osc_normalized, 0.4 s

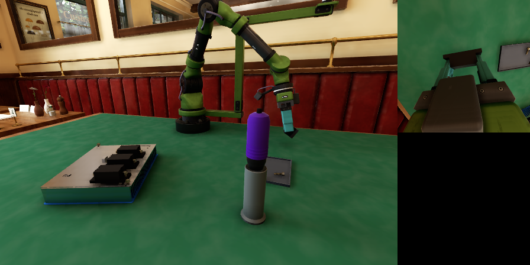R 89 424 69, 18 22 -96, 98 6 19, 57. Camera 831 410 283, -86 -40 -31, -40 91 -4

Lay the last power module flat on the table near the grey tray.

[0.400, -0.441, 0.019, -0.625, 0.009, -0.378, 0.01]
